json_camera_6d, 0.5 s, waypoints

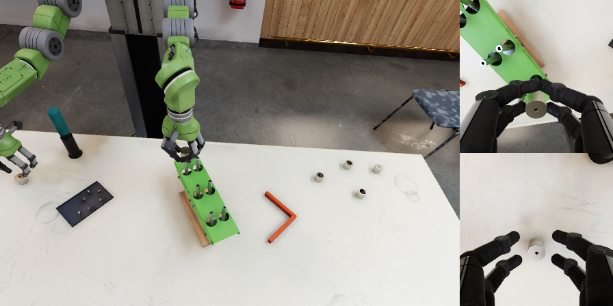R -700 48 932, -6 66 75, 98 18 -8, 42, tips 18 -29 147, 18 29 147, -18 29 147, -18 -29 147. L -133 6 800, -7 66 75, -97 -22 10, 0, tips 18 9 142, 18 -4 140, -18 -20 145, -18 20 145. Base. Camera 1591, 7 -66 -75
{"right": {"position": [-0.700, 0.048, 0.932], "rotation": [0.191, -0.730, 0.656, 0.980, 0.184, -0.080], "gripper": 0.042, "thumb": [0.018, -0.029, 0.147], "index": [0.018, 0.029, 0.147], "middle": [-0.018, 0.029, 0.147], "ring": [-0.018, -0.029, 0.147]}, "left": {"position": [-0.133, 0.006, 0.800], "rotation": [-0.224, 0.718, -0.658, -0.972, -0.215, 0.096], "gripper": 0.000, "thumb": [0.018, 0.009, 0.142], "index": [0.018, -0.004, 0.140], "middle": [-0.018, -0.020, 0.145], "ring": [-0.018, 0.020, 0.145]}, "base": [0.000, 0.000, 0.000]}

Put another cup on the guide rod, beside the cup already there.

{"right": {"position": [-0.701, 0.048, 0.930], "rotation": [0.191, -0.730, 0.657, 0.980, 0.184, -0.080], "gripper": 0.042, "thumb": [0.018, -0.029, 0.147], "index": [0.018, 0.029, 0.147], "middle": [-0.018, 0.029, 0.147], "ring": [-0.018, -0.029, 0.147]}, "left": {"position": [-0.133, 0.013, 0.805], "rotation": [-0.223, 0.716, -0.662, -0.973, -0.210, 0.100], "gripper": 0.000, "thumb": [0.018, 0.006, 0.140], "index": [0.018, 0.000, 0.138], "middle": [-0.018, 0.003, 0.136], "ring": [-0.018, -0.002, 0.136]}, "base": [0.000, 0.000, 0.000]}
